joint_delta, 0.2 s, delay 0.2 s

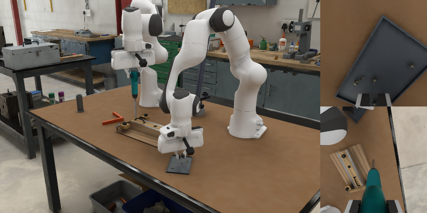R joints 44 20 -3 87 1 73 -34, 560 79 364, 0 0 -100, 97 -26 0, 34. L joints 34 27 -25 139 34 20 -137, 528 332 36, 0 0 -100, 90 -43 -1, 11. Camera 1456 1135 686, -67 -67 -33, -70 71 -1

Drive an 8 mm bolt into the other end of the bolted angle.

R500500500499500501500466 L471523533492523477471500
